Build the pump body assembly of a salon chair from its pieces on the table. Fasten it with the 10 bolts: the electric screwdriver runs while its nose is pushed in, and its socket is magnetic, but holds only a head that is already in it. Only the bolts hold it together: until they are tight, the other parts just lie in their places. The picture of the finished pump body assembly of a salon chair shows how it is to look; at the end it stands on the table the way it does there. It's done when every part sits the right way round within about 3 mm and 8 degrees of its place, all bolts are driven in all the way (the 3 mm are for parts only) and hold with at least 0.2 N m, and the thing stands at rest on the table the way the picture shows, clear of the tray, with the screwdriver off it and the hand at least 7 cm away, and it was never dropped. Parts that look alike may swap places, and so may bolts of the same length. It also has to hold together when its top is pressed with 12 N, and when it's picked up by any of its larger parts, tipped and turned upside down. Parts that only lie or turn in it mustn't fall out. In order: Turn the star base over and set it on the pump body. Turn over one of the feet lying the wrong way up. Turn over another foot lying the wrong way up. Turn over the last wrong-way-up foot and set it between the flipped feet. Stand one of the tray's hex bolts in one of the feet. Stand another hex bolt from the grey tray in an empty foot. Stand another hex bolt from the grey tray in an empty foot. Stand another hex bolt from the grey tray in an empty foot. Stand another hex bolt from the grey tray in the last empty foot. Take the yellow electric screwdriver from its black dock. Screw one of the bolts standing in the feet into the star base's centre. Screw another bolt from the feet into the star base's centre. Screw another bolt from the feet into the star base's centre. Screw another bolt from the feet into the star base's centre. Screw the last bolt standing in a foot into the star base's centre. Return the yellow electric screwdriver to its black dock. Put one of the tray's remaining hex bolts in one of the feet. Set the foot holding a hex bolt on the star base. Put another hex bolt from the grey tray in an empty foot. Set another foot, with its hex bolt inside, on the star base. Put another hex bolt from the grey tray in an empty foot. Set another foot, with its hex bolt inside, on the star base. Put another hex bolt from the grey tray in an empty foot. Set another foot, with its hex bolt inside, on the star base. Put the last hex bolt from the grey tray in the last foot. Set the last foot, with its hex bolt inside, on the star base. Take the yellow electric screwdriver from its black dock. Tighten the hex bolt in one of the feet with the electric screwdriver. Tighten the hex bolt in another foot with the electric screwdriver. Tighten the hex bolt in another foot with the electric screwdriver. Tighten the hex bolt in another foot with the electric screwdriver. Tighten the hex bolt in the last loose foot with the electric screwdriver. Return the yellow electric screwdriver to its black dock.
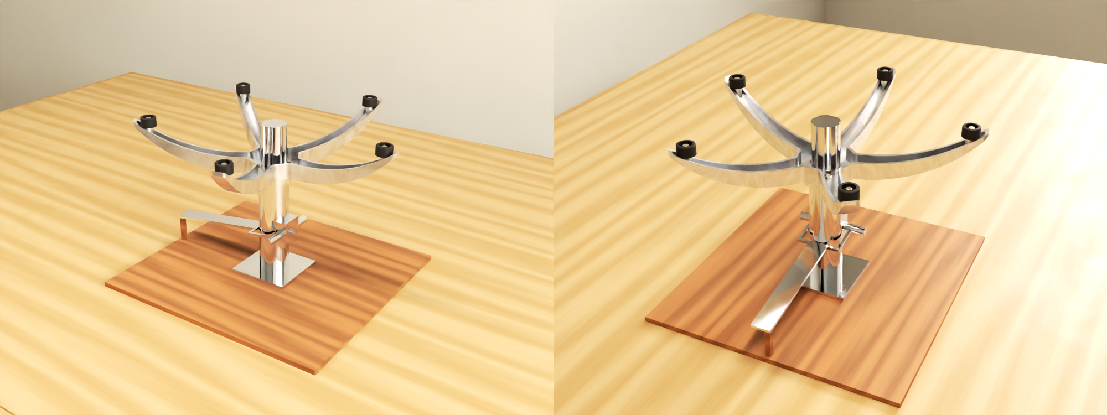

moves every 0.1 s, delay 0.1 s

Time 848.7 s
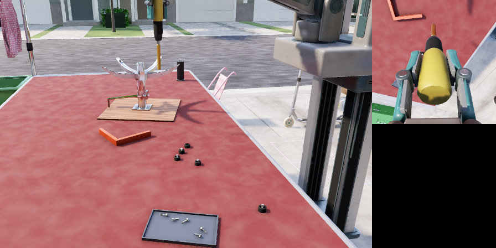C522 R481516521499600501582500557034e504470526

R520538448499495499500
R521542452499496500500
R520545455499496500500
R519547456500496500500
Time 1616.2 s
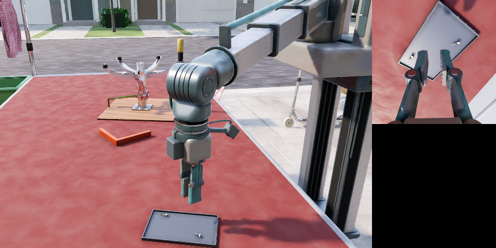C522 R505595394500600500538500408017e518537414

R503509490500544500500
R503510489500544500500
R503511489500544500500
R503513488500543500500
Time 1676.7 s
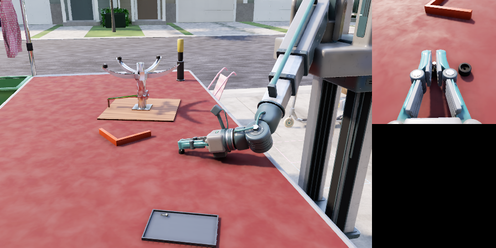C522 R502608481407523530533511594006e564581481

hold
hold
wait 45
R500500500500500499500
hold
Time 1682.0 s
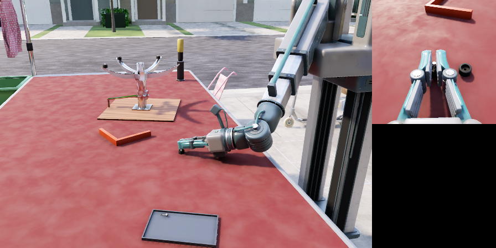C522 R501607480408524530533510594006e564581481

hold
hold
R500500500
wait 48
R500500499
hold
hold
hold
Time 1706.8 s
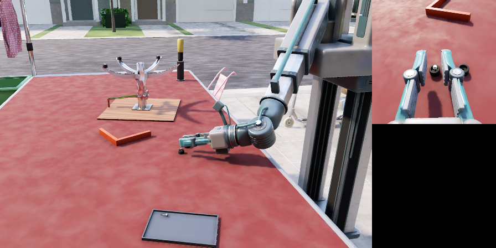C522 R503605480408524530533510594020e565578480

R498486501493510490512
R496487502489515484500
R495492503486519478500
R494496502483521475500
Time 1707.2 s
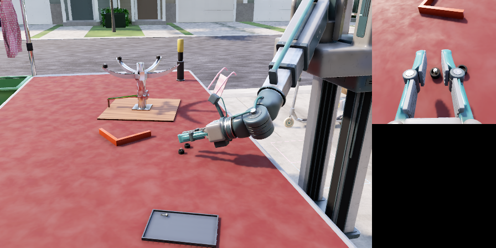C522 R503601480415537538545513588026e563571478

R494498501482521473500
R494500500481520472500
R494501501481519471500
R494504500481518471500
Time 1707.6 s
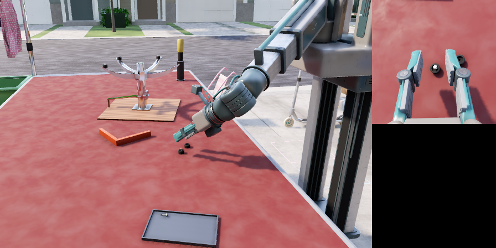C522 R500600481444570544570511571032e545553474

R495507500483515474500
R496511499486511480500
R497512500491507487500
R499509500495503493500
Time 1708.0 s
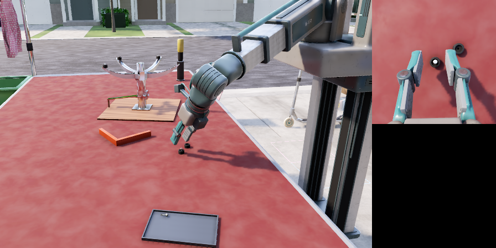C522 R498602481468587538580503560032e533547476

hold
R500501500
hold
hold
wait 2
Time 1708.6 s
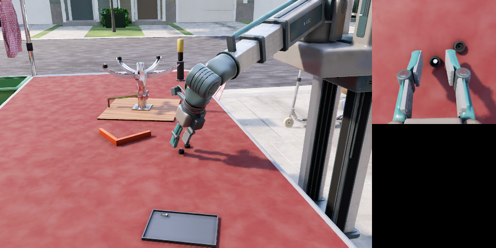C522 R498603481472589536581502558032e530547477

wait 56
R500501500
R500506500
R500511500
R500513500500500499500
R500512500
R501510500
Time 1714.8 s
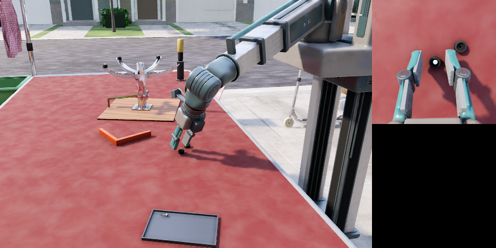C522 R498606481472589536581502558032e530550477

R501508500
R501506500
R500504500
hold
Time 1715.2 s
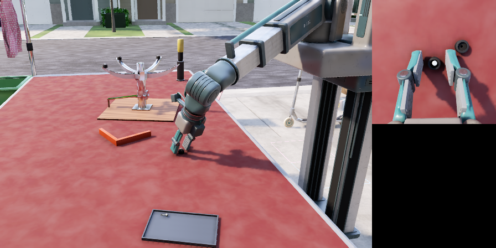C522 R498609481473589536581501558032e529552477

R500501500500500500481
hold
hold
hold
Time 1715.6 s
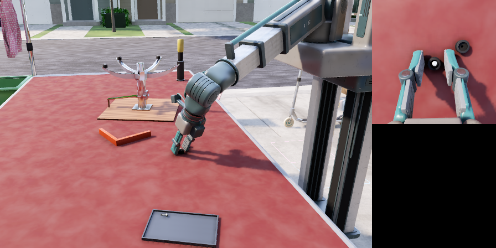C522 R498609481473589536581501558018e529553477

hold
hold
hold
hold
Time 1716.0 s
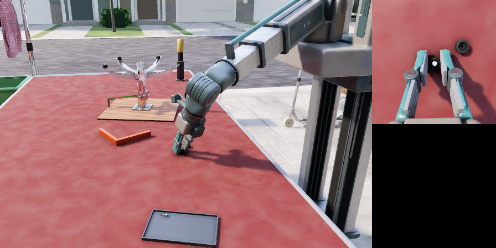C522 R498609481473589536581501558018e529553477

hold
hold
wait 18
R500498500
R500495500
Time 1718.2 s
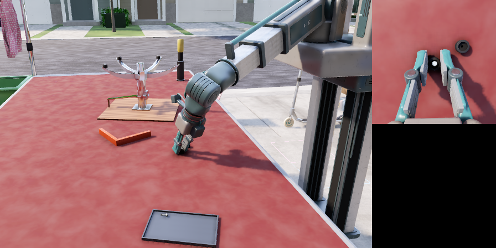C522 R498609481473589536581501558017e529552477

R499486501
R499477503500501500500
R495466509500502500500
R492458515500503500500
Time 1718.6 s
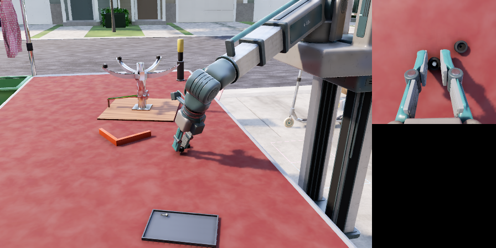C522 R498606481473589536581501558017e529550477

R489451522500504500500
R488446526500505500500
R487443528500507500500
R487442529500508500500
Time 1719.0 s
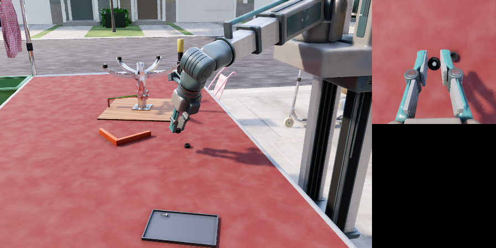C522 R495592487475589537584501555017e526537482

R486443531500509500500
R486444532500509501500
R484447535500509501500
R482450538500510500500
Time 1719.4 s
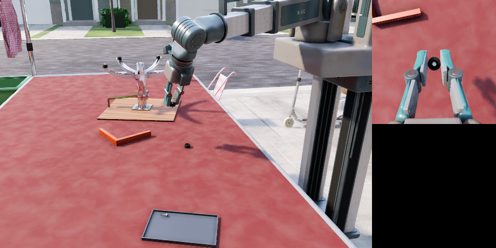C522 R491573496478590538588501547017e521521490

R480456542500510500500
R477461547501510500500
R475472551501510500500
R473482555501510500500
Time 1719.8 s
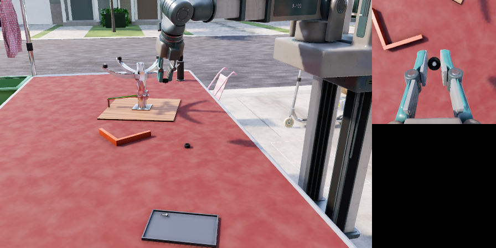C522 R484558509482590540593502538017e514509500

R471491557501510500500
R470497558501509500500
R471498559501509500500
R472499559501508500500
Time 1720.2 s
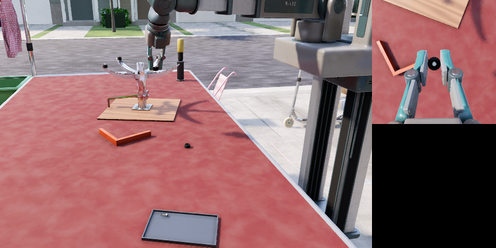C522 R475554526487590542596501527017e504505513

R474499557501507501500
R475501553501506501500
R478502546
R481504539501503500500
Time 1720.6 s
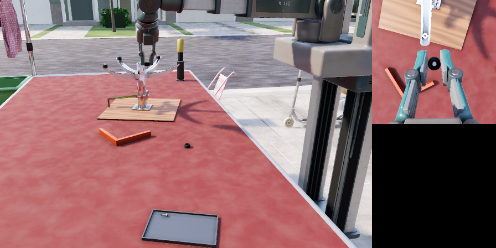C522 R466554544490589544598501519017e495505528

R486508529
R490512520
R495511511500501500500
hold
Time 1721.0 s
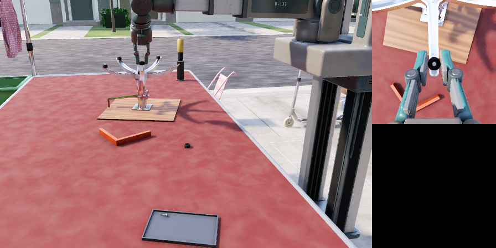C522 R461556555492589544599501516017e489507536

hold
R500500500
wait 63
R500500501
R501501501
hold
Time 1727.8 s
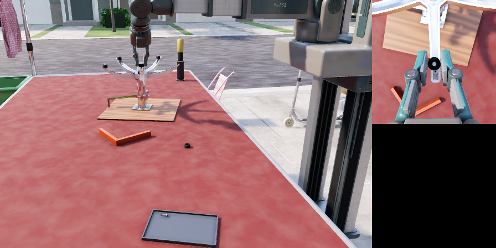C522 R460557556492589544599501516017e488508537

hold
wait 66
R500500499
R501500496
R502501492
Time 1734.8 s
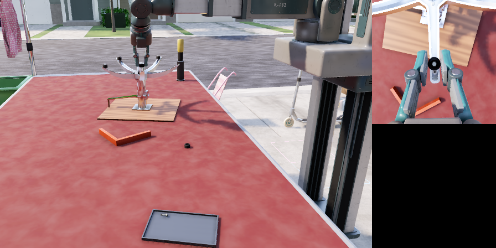C522 R461558556492589544599501516017e489509537

R502502489
R502503488
R502503490
R501503494
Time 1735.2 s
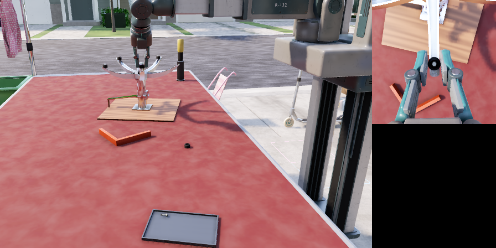C522 R461558552492589544599501516017e489509534

hold
hold
hold
hold
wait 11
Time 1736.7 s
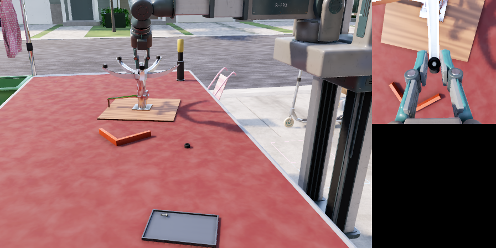C522 R461559552492589544599501516017e489510534

hold
hold
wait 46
R500501500
R500503500
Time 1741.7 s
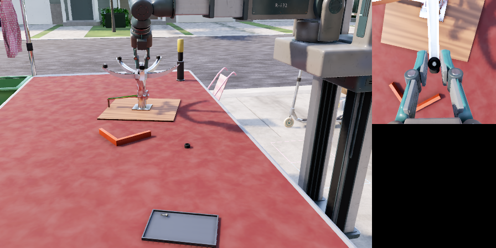C522 R461559552492589544599501516017e489510534

R500504500
R500504500
R500504501
R500504501
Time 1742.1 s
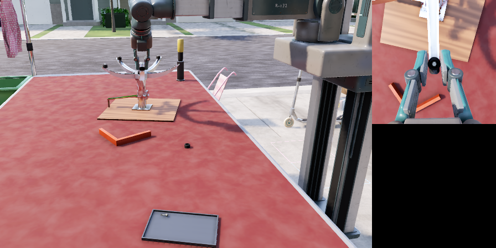C522 R461560552492589544599501516017e489510534

R500504501
R500503500
R500503500
R500503500
